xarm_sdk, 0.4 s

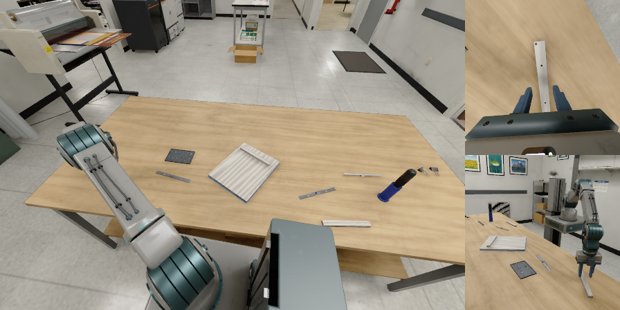R 611 -371 53, -1 0 -100, 55 84 0, 42. Base. Head -80 47. Camera -62 71 785, 12 -67 -73, -98 -17 0
arm.set_servo_cartesian([611.1, -371.3, 53.4, -179.9, -0.3, 146.8])
arm.set_gripper_position(323)
base.move(0.0, 0.0, 0.0)
head.move(-80.0, 46.8)

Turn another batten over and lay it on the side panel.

arm.set_servo_cartesian([612.4, -370.1, 20.0, -179.9, -0.2, 146.8])
arm.set_gripper_position(400)
base.move(0.1, 0.0, 0.0)
